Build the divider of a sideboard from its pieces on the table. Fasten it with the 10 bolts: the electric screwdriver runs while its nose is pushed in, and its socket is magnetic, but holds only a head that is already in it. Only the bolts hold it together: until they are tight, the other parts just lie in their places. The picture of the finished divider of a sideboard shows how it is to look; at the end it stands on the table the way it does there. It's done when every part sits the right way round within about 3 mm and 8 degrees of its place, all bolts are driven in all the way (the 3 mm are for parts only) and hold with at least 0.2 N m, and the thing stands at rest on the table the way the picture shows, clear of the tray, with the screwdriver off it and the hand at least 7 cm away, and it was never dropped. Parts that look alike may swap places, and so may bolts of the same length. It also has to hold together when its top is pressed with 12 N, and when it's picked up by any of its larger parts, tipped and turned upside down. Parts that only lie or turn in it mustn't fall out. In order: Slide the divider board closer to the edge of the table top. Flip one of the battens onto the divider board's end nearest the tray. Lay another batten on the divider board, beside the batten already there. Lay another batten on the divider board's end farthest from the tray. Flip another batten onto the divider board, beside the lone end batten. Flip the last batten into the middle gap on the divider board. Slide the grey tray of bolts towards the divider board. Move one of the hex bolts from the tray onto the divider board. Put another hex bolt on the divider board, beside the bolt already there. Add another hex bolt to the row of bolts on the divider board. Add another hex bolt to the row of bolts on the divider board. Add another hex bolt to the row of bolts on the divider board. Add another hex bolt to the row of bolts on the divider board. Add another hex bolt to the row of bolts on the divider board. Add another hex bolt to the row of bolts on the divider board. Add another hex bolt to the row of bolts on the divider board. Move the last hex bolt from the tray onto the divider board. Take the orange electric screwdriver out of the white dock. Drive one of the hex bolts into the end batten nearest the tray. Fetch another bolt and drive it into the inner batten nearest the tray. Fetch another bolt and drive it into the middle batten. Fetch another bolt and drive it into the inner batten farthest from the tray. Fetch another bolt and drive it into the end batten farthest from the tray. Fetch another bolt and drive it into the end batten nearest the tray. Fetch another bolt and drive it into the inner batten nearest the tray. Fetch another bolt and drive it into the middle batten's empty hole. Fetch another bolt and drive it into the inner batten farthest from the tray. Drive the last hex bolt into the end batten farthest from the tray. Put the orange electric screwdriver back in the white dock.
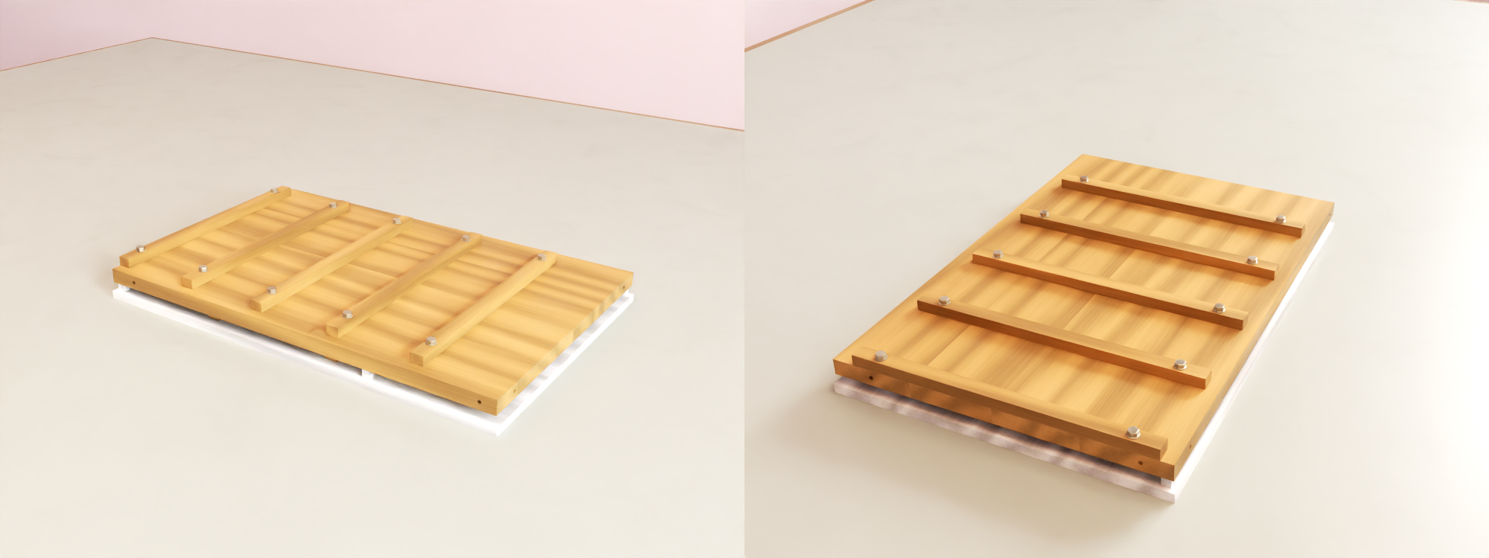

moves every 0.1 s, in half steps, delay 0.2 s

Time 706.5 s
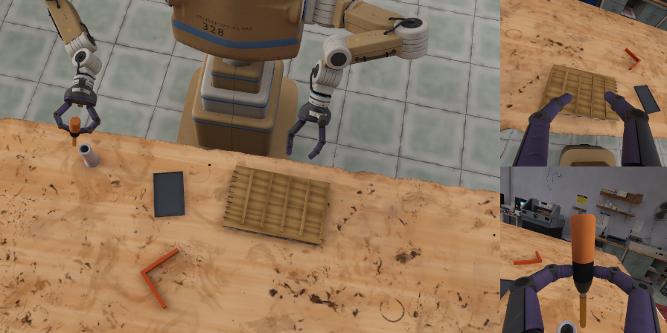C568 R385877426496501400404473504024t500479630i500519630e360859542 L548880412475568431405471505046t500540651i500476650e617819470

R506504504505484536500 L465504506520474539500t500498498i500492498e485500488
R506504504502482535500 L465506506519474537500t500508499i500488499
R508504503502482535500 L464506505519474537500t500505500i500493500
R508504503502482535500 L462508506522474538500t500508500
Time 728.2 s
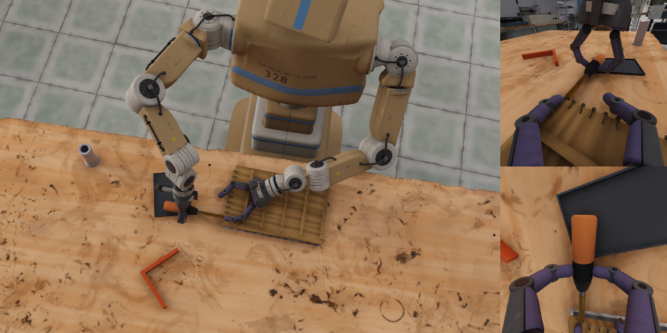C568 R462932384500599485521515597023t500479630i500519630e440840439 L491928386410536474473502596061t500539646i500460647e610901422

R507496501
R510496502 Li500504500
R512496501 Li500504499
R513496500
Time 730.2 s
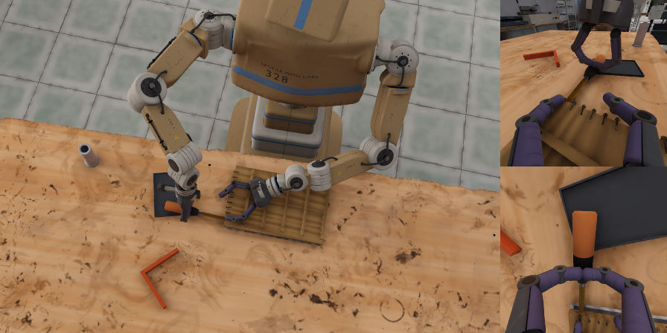C568 R464929384500599484521516597000t500491624i500505623e441839439 L492926386410536474472501596060t500539646i500462647e610901422

R478514509i500508506 L497492495
R478516509i500507506 L498494496
R478516509t500494506
Ri500506506
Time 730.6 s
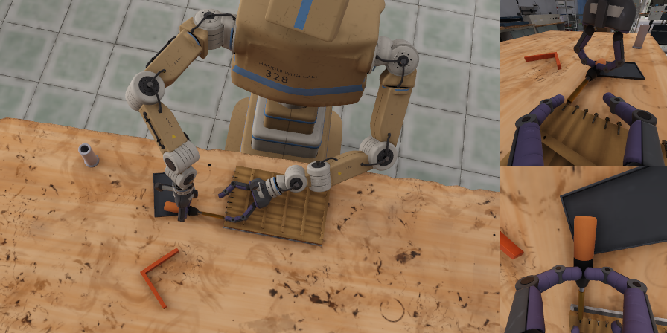C568 R462929384500599484521516597003t500489624i500509625e439839440 L492924385410536474473501596060t500539646i500462647e609900421

hold
R488516506
hold
hold
hold
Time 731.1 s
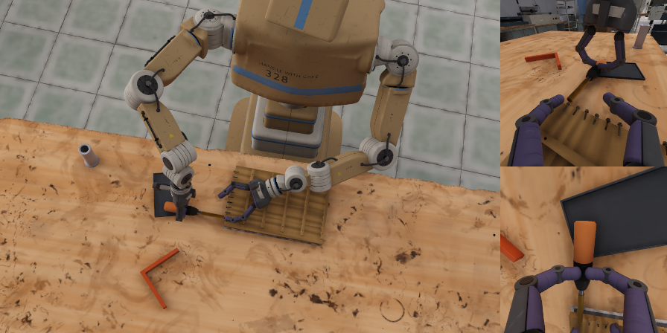C568 R461929384500599484521516597004t500489624i500509625e438839440 L492924385410536474473501596060t500539646i500462647e609900421

hold
hold
hold
Ri500506506
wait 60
R492514506
R496510506
R500508504
R501506502
R501504502t500489506i500513505
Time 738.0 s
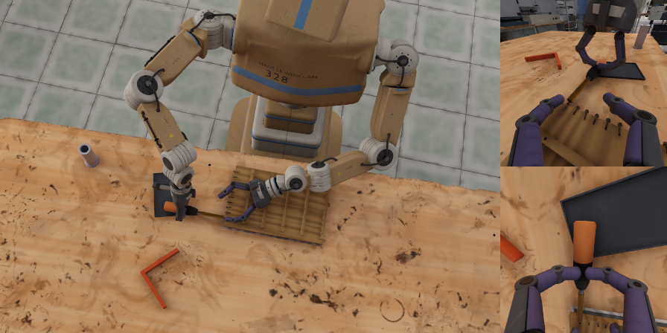C568 R461929384500599484521515597005t500488625i500510626e439839440 L492924385410536474473501596060t500539646i500462647e609900421

R501506502t500491505i500511505
R501510502t500484505i500517503
R500512504i500507501
Rt500486505i500508500
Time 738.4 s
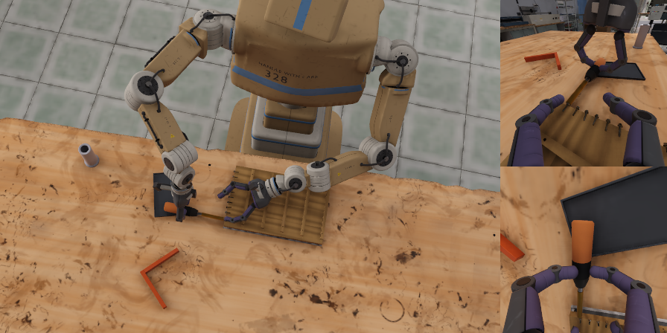C568 R461929384500599484521516597020t500482627i500518630e439839440 L491924385410536474473501596060t500539646i500462647e609900421

R499510507t500490504
Rt500494503
R500502504t500499501
Rt500503499
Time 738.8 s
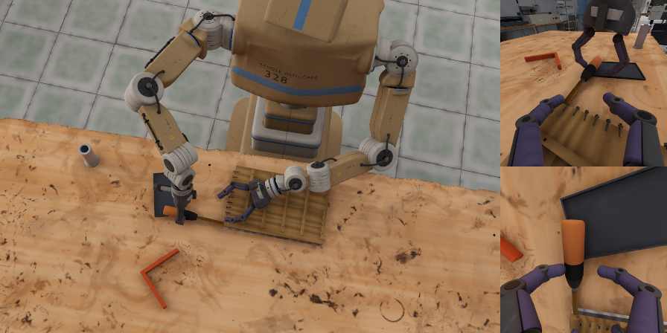C568 R461930384500599484521516597046t500465632i500528631e439840440 L491924384410536474473501596060t500539646i500462647e609900421

Rt500505498
Rt500506498
Rt500506498
Rt500507498
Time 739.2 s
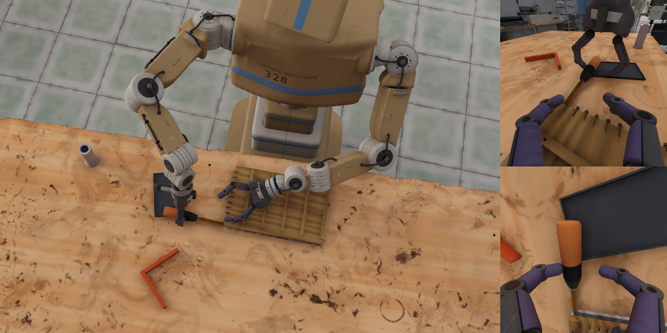C568 R461931384500599484521515597049t500463632i500529631e439840440 L491924385410536474473501596060t500539646i500462647e609900421

Rt500507499
Rt500508499
hold
Rt500508500
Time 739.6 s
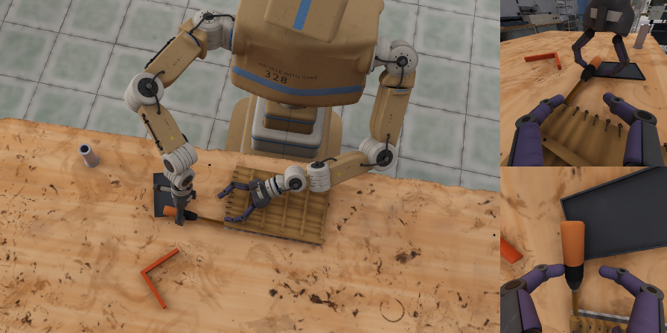C568 R461930384500599484521516597046t500466630i500529631e439840440 L491924385410536474473501596060t500539646i500462647e609900421

Rt500507500
Rt500507500
hold
Rt500507500
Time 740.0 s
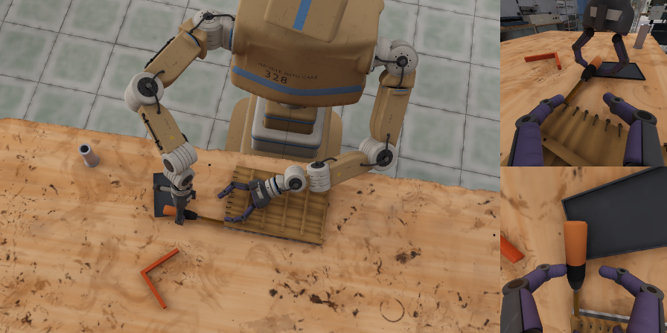C568 R461930383499599484521516596044t500469630i500529631e439840440 L491924385410536474473501596060t500539646i500462647e609900421

hold
hold
Rt500505500
hold
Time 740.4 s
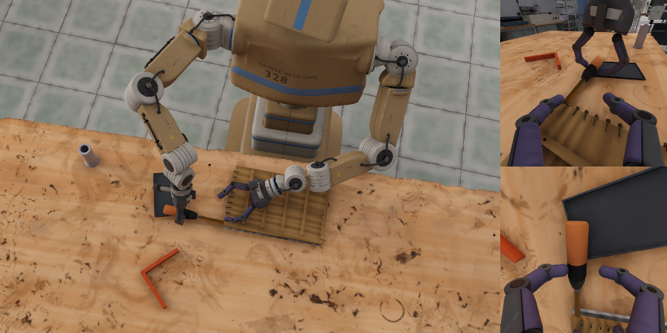C568 R461930383499599483521516596042t500471630i500529631e439839440 L491924385410536474473501596060t500539646i500462647e609900421

hold
hold
Rt500503501
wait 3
Rt500502501
hold
hold
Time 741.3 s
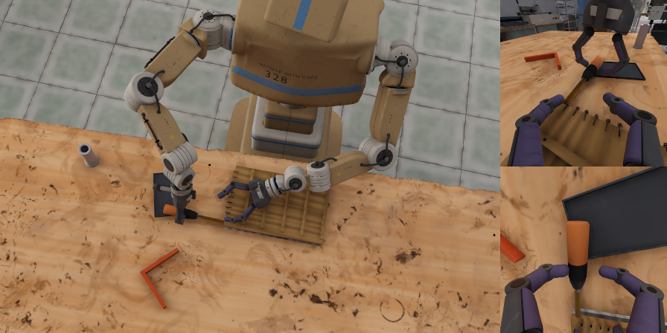C568 R461930383499599483521516596041t500472630i500529631e439839440 L491924385410536474473501596060t500539646i500462647e609900421

hold
hold
hold
hold
